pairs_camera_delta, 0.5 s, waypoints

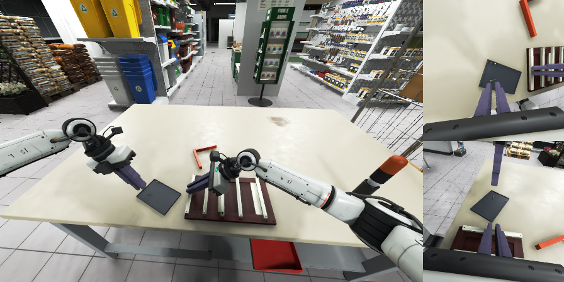R -80 183 545, -75 49 45, 6 -62 79, 9. L -264 164 524, 34 75 56, 94 -27 -22, 11. Base. Head 4 38. Camera 517, 0 -79 -61

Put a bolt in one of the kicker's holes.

R: position x=+1 y=+2 z=+1 rotation rx=-0.2 ry=+0.2 rz=-0.3 grip=+1 | L: position x=+5 y=+3 z=+2 rotation rx=-13.4 ry=-20.1 rz=-24.0 | base forward=+0 left=+0 turn_left=+0.0
